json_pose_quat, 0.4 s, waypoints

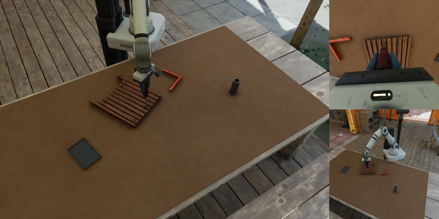R 254 -504 940, 0 1 -100, -30 -95 0, 34. Base. Camera 571 -1311 1849, -16 60 -78, 96 27 1
{"arm": {"position": [0.254, -0.504, 0.940], "rotation": [0.003, -0.988, 0.153, 0.001], "gripper": 0.034}, "base": [0.000, 0.000, 0.000]}

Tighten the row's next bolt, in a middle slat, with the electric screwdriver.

{"arm": {"position": [0.254, -0.504, 0.935], "gripper": 0.000}}
